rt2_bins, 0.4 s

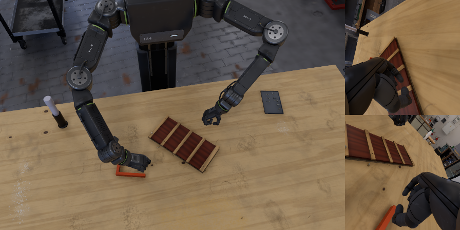R 584 -176 77, 0 0 -100, 11 99 0, 12, tips 14 22 90, 14 56 92, 5 36 62, -8 34 55, -18 33 50. L 446 174 85, 37 4 -93, 42 88 21, 5, tips 15 -27 90, 15 -52 92, 5 -36 62, -8 -34 55, -17 -33 50. Base. Camera 1076 -135 1200, -54 11 -84, 18 98 1

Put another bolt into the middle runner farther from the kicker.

0 128 128 128 128 128 128 218 128 128 128 128 128 128 128 128 128 128 128 128 128 128 128 132 120 109 135 131 138 240 128 128 128 128 128 128 128 128 128 128 128 128 128 128 128 128 128 128
